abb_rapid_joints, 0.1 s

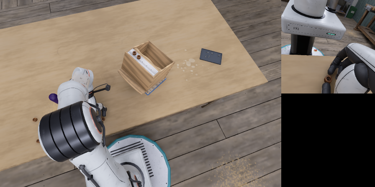R joints -6 30 110 -140 -95 63, 399 47 -1, -14 -22 -97, -86 50 1, 13, tips 24 42 154, 25 91 156, 9 61 100, -14 58 88, -31 56 80. Torso joints 415. Base. Camera 196 -93 838, 32 -13 -94, -32 -95 3
MoveAbsJ [-6.0,29.6,110.4,-140.0,-94.8,63.4], vmax, fine, tool0;
g_MoveTo 13.3;
Set_thumb [24.5,41.7,154.5];
Set_index [24.7,91.2,156.4];
Set_middle [8.9,61.5,99.6];
Set_ring [-14.3,57.7,88.5];
Set_little [-30.7,56.3,80.2];
Set_torso [415.0];
Set_base [0.0,0.0,0.0];

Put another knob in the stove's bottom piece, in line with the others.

MoveAbsJ [-1.9,26.3,114.3,-136.9,-90.4,51.4], vmax, fine, tool0;
g_MoveTo 13.0;
Set_thumb [24.4,40.9,154.5];
Set_index [24.7,91.4,156.4];
Set_middle [8.9,61.5,104.6];
Set_ring [-14.3,57.7,91.5];
Set_little [-30.7,56.3,82.2];
Set_base [0.0,-0.1,0.0];
